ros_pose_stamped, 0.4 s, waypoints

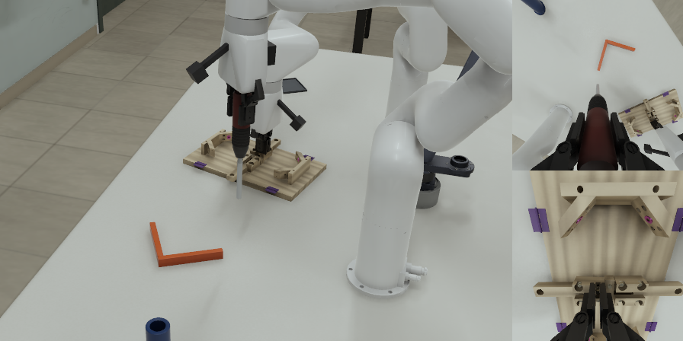R 386 -40 62, 0 0 -100, 30 95 0, 5. L 351 333 335, 2 3 -100, 70 -71 0, 34. Camera 65 1464 896, 19 -84 -51, -97 -24 4
right_pose: {position: {x: 0.3865, y: -0.0402, z: 0.0621}, orientation: {x: 0.152, y: 0.988, z: 0.002, w: 0.001}}
right_gripper: {position: 0.0051}
left_pose: {position: {x: 0.3510, y: 0.3333, z: 0.3349}, orientation: {x: -0.926, y: -0.378, z: -0.016, w: 0.008}}
left_gripper: {position: 0.0338}

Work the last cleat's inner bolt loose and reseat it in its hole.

right_pose: {position: {x: 0.3864, y: -0.0403, z: 0.0622}, orientation: {x: 0.152, y: 0.988, z: 0.002, w: 0.002}}
right_gripper: {position: 0.0001}
left_pose: {position: {x: 0.3509, y: 0.3334, z: 0.3360}, orientation: {x: -0.926, y: -0.378, z: -0.016, w: 0.007}}
left_gripper: {position: 0.0000}
